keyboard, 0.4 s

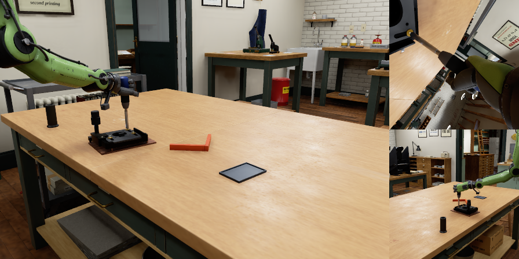R -200 204 1199, 87 14 48, -50 16 85, 0, tips 36 61 104, 20 35 72, 6 34 72, -9 29 68. Base. Camera 389, 0 29 96, 100 1 0

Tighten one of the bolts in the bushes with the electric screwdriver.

> a1 f1
